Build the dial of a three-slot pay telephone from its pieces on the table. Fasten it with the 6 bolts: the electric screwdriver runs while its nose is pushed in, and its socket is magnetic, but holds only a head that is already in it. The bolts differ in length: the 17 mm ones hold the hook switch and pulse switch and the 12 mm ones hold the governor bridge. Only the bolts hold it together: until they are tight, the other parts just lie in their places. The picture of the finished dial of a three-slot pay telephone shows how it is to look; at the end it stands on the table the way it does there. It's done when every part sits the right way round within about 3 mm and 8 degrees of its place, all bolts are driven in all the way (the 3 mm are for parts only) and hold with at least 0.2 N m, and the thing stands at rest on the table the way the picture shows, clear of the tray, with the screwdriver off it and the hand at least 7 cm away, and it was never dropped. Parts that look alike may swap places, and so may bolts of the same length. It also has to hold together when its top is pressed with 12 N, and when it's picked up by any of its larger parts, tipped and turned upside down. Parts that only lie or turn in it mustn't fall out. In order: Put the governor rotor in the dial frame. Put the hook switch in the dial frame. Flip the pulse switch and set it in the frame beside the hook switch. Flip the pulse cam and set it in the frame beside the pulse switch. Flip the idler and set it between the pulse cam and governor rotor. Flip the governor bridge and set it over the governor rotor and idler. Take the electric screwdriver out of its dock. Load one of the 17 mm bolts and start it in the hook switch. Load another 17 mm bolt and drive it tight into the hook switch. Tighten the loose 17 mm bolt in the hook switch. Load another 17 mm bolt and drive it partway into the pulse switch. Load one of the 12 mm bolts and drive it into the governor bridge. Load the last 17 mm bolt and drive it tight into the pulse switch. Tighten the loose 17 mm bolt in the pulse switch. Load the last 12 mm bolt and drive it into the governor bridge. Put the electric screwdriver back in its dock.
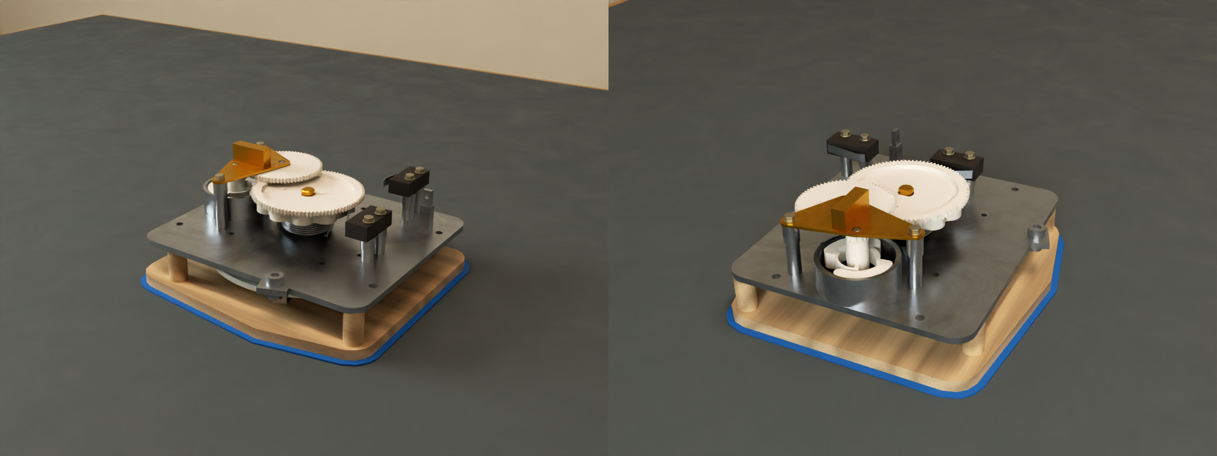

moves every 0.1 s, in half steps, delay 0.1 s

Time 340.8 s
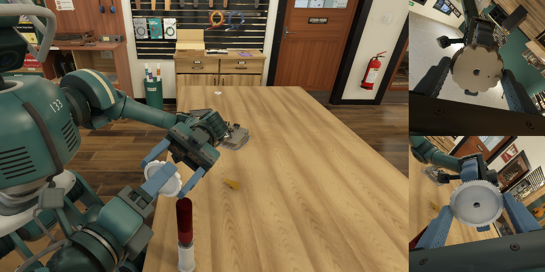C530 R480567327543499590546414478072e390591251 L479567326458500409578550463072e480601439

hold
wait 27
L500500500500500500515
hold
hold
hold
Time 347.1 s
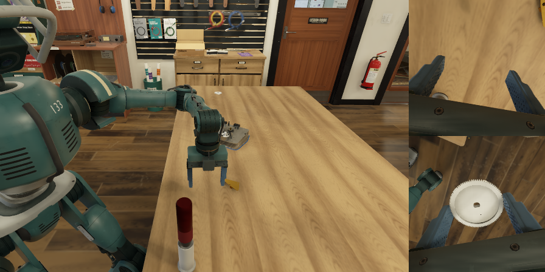C530 R447613274500600500557501418072e378558244 L500625387500600500600500509087e480581459

hold
hold
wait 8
B500501500
B498504501
B496509503
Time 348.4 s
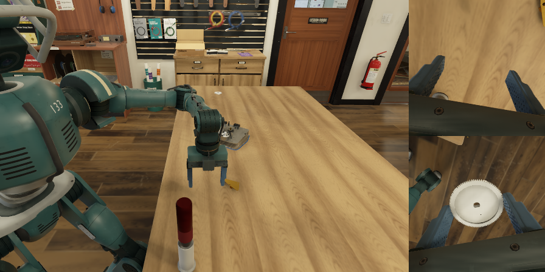C530 R447614274500600500557500418072e378558244 L500625387500600500600500509087e480581459

B494514505
B493518506
B491522507
B490527508
B488530510
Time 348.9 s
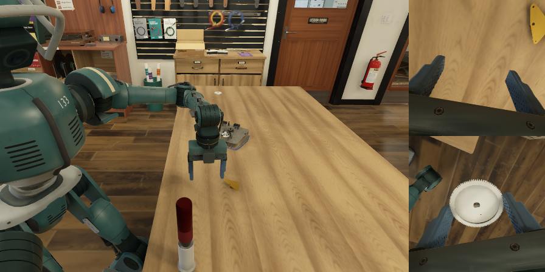C530 R449614283500600500558500419072e380558252 L500625397500600500599500511087e479581469

B487533511
B486535512
B485537512
B484538512
B484539512
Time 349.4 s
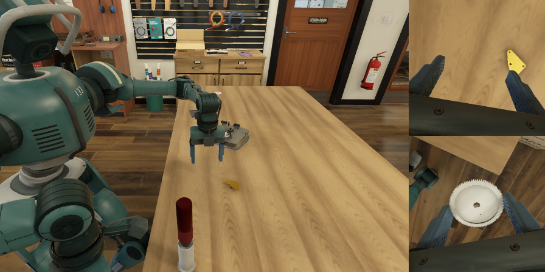C530 R453614305500600500562500421072e386558271 L500625421500600500599500514087e476581492

B484539513
B484539513
B485537513
B486536512
B487533511
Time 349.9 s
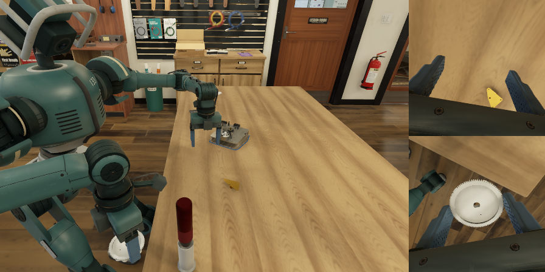C530 R457614331500600500565500424072e392558294 L499625448500600500598500519087e471581518

B487531510
B488528509
B490524507
B492520506
B494515505
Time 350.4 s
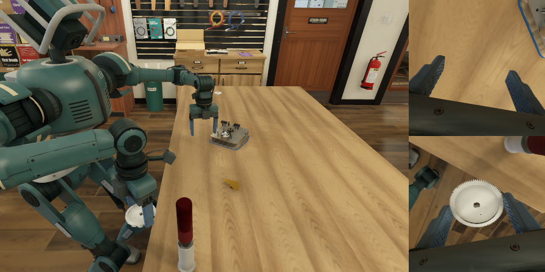C530 R460614350500600500568500426072e396558311 L497625470500600499597500522087e467581538

B496511504
B498506502
B499503501
B499504501
B498508502
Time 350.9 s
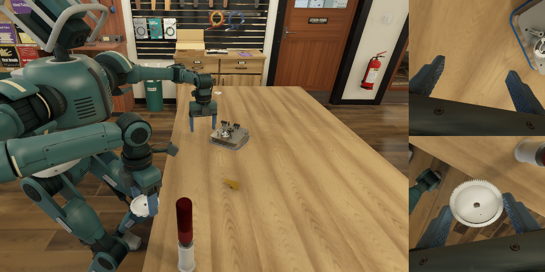C530 R461614357500600500569500427072e397558317 L497625476500600500597500524087e466581544

B497513504
B496517506
B495521507
B494525508
B493529509
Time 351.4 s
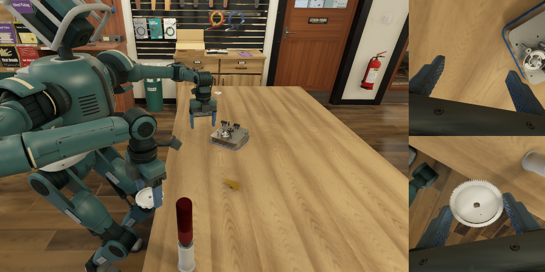C530 R462614365500600500570500428072e399558324 L497625485500600500597500525087e465581553

B492532510
B492535510
B492537511
B491538512
B490539512
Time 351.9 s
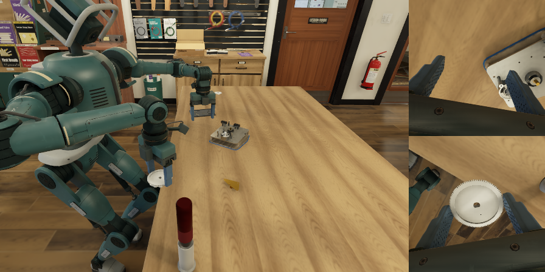C530 R466614385500600500572500431072e405558342 L496625507500600500596500528087e462581573

B490539512
B491539512
B491539512
B491538512
B491536512
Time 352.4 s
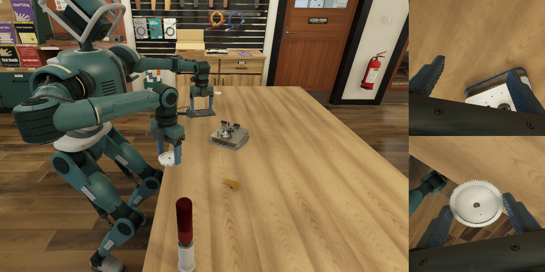C530 R470614410500600500575500434072e410558365 L494625533500600500595500533087e457581598

B492533511
B493530509
B494527508
B494524508
B495520507
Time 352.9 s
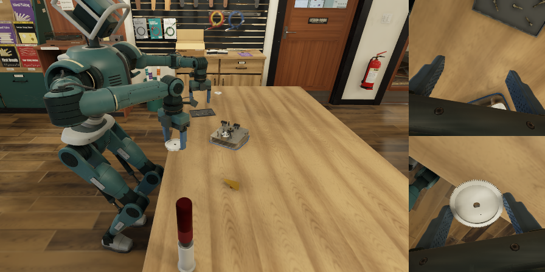C530 R472614431500600500578500437072e414558383 L492625555500600499593500536087e452581618

B496516505
B497512503
B498507502
hold
B500503501
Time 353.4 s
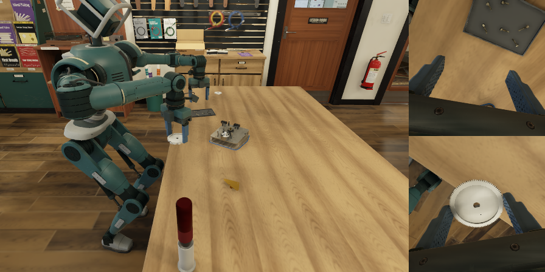C530 R473614441500600500579500438072e416558392 L490625565500600499593500538087e450581627

B500507502
B500512503
B499516505
B498521506
B498525508
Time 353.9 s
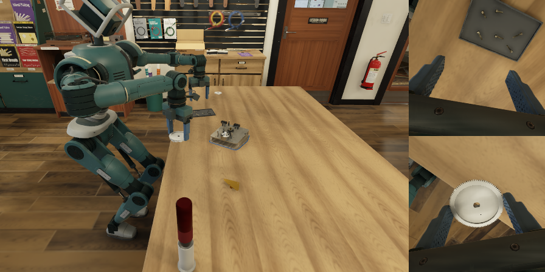C530 R474614446500600500579500439072e417558396 L491625570500600500592500539087e449581632

B498528508
B497531509
B497533510
B497536511
B497537511
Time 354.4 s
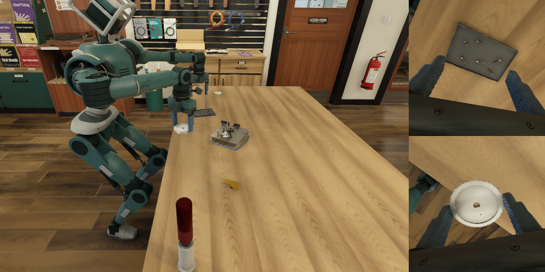C530 R477614464500600500581500441072e422558413 L489625588500600500591500541087e447581649

B497539512
B497539512
B497540512
B496539512
B496539512
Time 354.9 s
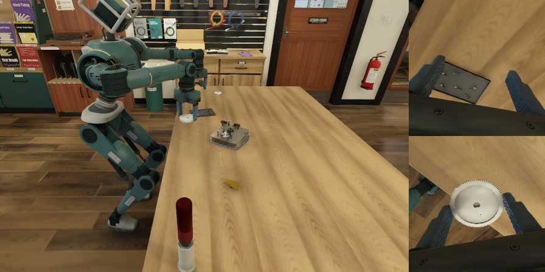C530 R480614488500600500583500445072e427558435 L488625613500600500589500545087e442581672

B497537511
B498535510
B498532510
B497530509
B497527508
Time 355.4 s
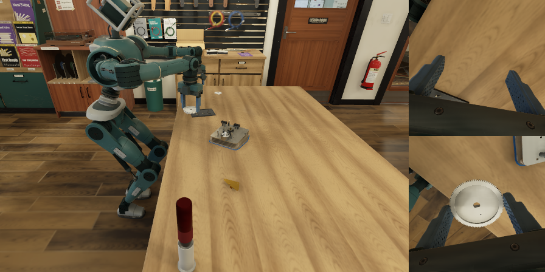C530 R482614511500600500586500448072e432558456 L485625636500600499587500549087e437581694

B498523507
B499519506
B499515504
B499510503
B500506502
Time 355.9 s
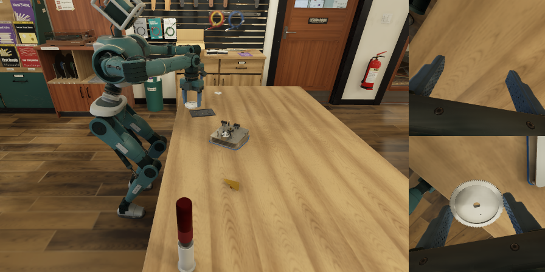C530 R483614525500600500587500450072e434558469 L483625650500600499586500551087e433581706

hold
hold
hold
hold
hold
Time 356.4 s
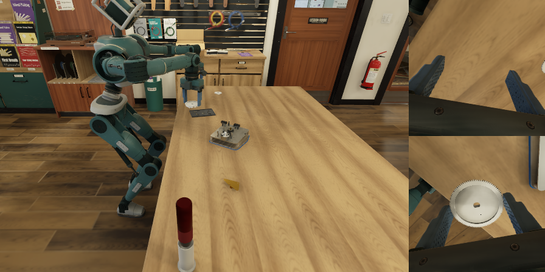C530 R483614527500600500587500451072e434558470 L482625652500600500586500551087e433581708

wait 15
R502500498
R510496495
R521494490
R533490485
R547488480
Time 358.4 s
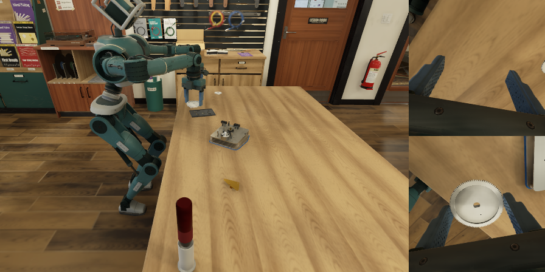C530 R486614526500600500587500451072e434558471 L482625652500600500586500551087e433581708

R566486473
R580490466
R585498463
R585506463500502500500
R585516461
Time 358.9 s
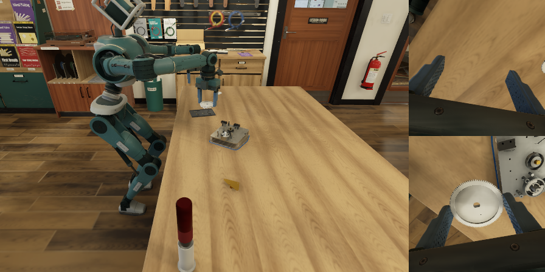C530 R504611518499600500587501451072e441558476 L482625652500600500586500551087e433581708

R581526462
R575536464
R570542468
R562548473
R552550478
